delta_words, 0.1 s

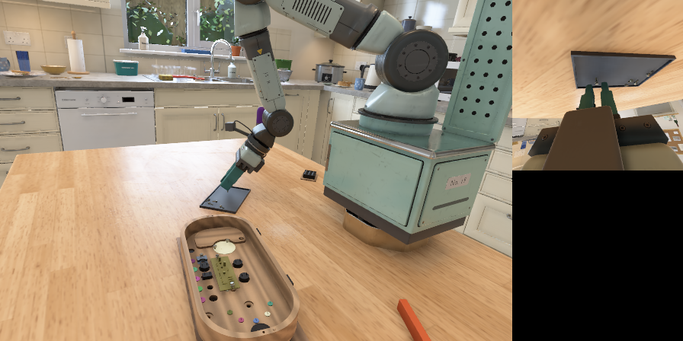R -60 339 803, -57 82 -3, 6 0 -100, 16. Camera 370, 2 35 94, 100 -7 0

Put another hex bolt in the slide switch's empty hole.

R down 1 close 4
